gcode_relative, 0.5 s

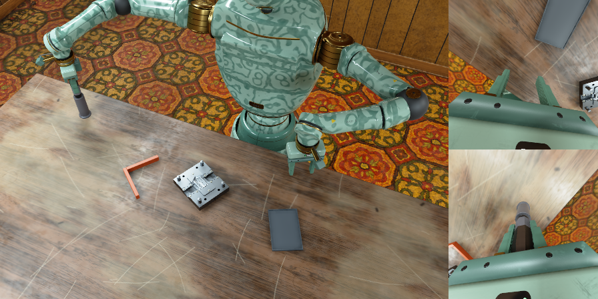R 414 -627 146, 0 1 -100, -71 -71 -1, 29. L 427 260 122, 0 -1 -100, 51 -86 1, 56. Base. Camera 1304 406 1279, -57 -27 -77, -41 91 -2

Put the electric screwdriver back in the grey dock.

T1 G91 G1 X-0.2 Y0.5 Z7.4 A0.0 B0.0 C0.0 S56.0
